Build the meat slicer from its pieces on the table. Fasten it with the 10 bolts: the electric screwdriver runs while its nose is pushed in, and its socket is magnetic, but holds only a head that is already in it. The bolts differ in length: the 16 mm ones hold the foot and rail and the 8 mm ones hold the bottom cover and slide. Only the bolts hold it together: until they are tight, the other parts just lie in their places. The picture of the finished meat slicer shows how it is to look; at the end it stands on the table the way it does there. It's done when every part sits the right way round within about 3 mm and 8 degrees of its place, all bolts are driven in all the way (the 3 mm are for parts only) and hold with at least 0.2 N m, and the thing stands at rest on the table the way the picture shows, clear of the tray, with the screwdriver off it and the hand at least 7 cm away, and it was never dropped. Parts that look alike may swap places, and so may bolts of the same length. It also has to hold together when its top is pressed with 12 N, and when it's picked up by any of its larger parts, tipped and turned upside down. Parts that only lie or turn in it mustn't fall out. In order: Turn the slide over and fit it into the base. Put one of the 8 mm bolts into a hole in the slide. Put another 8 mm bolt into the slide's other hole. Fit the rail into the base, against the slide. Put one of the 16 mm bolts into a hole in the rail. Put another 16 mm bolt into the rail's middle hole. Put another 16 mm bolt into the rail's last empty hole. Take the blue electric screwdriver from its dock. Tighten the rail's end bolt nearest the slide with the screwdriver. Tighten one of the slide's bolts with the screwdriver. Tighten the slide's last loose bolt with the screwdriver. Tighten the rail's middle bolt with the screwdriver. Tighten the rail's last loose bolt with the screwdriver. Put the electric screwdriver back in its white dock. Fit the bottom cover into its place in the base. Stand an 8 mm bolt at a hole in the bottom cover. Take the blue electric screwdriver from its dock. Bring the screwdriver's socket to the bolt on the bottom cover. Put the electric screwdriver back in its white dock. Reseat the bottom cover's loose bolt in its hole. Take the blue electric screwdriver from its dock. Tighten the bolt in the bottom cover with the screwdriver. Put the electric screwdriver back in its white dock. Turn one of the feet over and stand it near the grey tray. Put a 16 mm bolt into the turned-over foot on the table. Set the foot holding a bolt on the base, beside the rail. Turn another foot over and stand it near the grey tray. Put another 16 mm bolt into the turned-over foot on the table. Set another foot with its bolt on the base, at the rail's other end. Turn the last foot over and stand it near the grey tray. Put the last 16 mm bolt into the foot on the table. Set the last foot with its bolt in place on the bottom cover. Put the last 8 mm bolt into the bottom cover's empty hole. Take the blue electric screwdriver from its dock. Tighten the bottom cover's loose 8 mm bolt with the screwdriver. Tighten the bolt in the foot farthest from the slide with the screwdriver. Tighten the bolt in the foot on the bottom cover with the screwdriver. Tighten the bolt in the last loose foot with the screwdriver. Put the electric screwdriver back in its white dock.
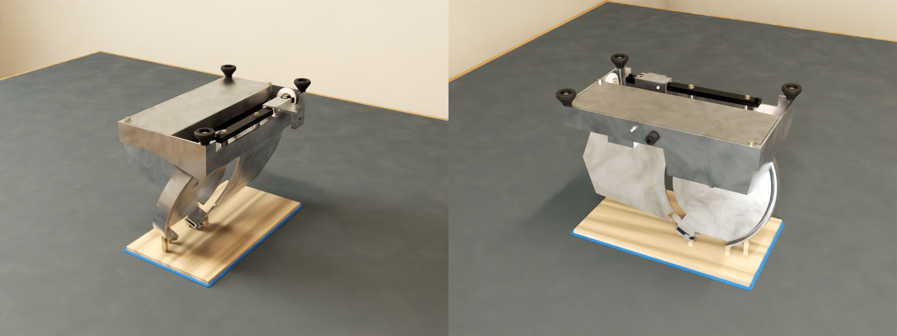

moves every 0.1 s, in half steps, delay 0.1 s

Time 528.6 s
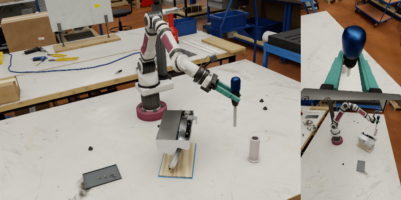C526 R567630501580554474472495404030

R410468539502492501500
R413470546
R415470554502494501500
R417472559502494501500
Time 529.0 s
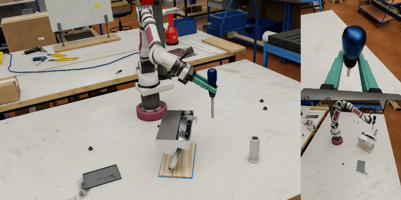C526 R550623509581554476475495403030

R421476564504494502500
R427480569504494500500
R435484572
R447490567505496498500
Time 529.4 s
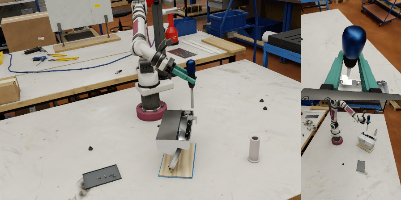C526 R532618522581555479478496403030

R464500553
R478506536
R489510519502498501500
R498508508
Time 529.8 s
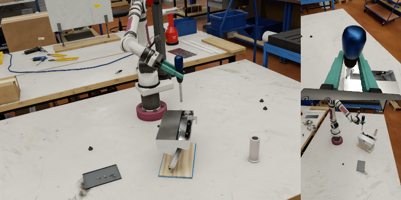C526 R523618534582555482479499402030

R501504503
R500500500
hold
hold
